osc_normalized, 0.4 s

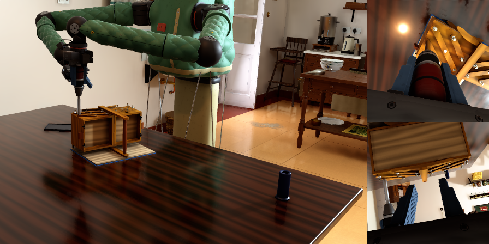R 673 -46 238, 8 83 -56, -99 10 0, 33. L 839 105 298, 0 -1 -100, -100 0 0, 35. Camera 1955 1449 631, -78 -57 -27, -60 80 5

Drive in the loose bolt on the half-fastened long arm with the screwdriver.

[0.000, 0.000, 0.000, 0.000, 0.000, 0.000, 0.39, 0.000, 0.000, 0.000, 0.000, 0.000, 0.000, 0.54]
